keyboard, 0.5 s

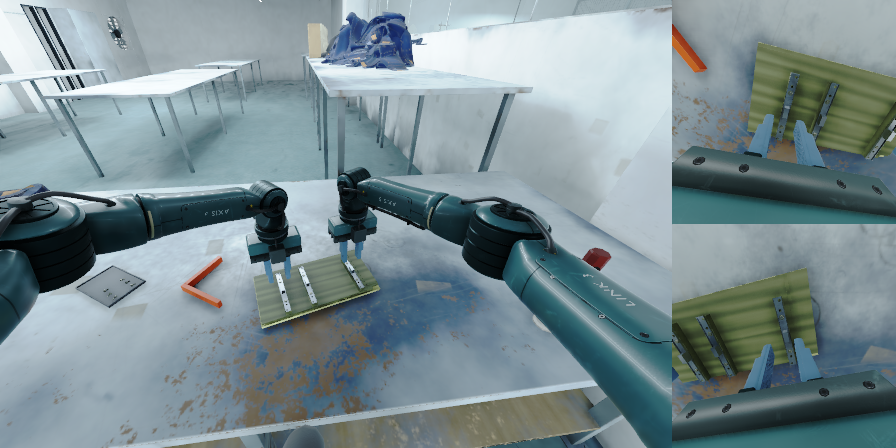R 39 452 502, 0 100 0, 93 0 36, 30. L -138 451 431, -2 100 -1, 93 2 37, 30. Base. Camera 1298, 0 57 82, 100 0 0

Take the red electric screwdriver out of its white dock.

B 0 43 0.0
